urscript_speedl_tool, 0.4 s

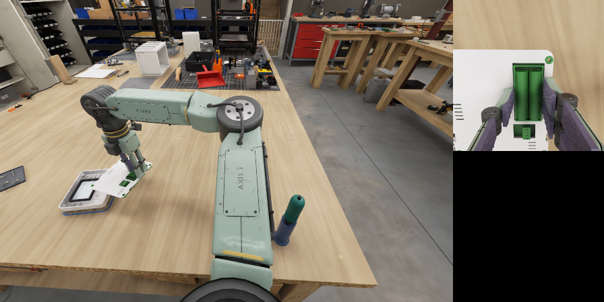R -315 462 433, 1 100 -1, 95 -2 -31, 33. Base. Camera 567, 0 66 75, 100 0 0

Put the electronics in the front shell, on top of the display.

speedl(in_tool([-0.041, -0.214, -0.002, 0.01, -0.01, -0.66]), a=5)
rq_move(204)
set_base([0.000, 0.000, 0.000])
